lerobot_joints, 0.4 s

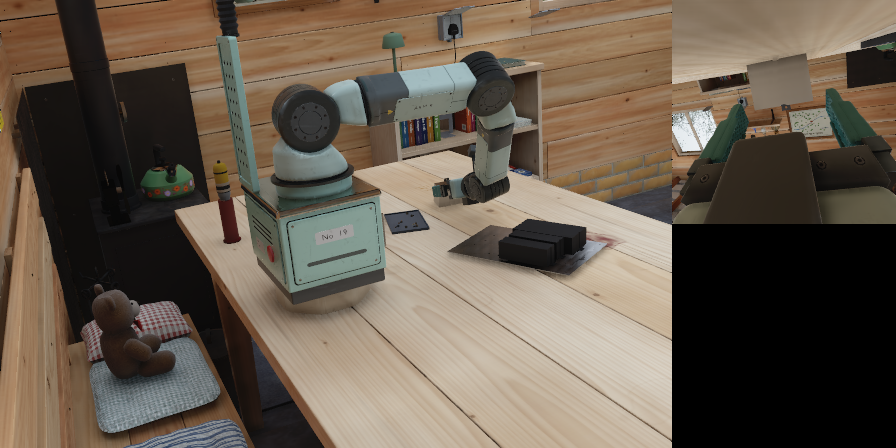R joints 10 84 32 88 81 42 13, 497 294 57, 12 95 -29, -99 13 0, 94. Camera -417 -1296 622, 32 89 -33, 92 -37 -11
{"j1.pos": 10.0, "j2.pos": 83.8, "j3.pos": 32.2, "j4.pos": 88.3, "j5.pos": 81.3, "j6.pos": 42.0, "j7.pos": 12.8, "grip.pos": 100}

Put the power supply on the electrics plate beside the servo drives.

{"j1.pos": 6.9, "j2.pos": 85.8, "j3.pos": 33.2, "j4.pos": 84.7, "j5.pos": 82.2, "j6.pos": 40.7, "j7.pos": 13.5, "grip.pos": 100}
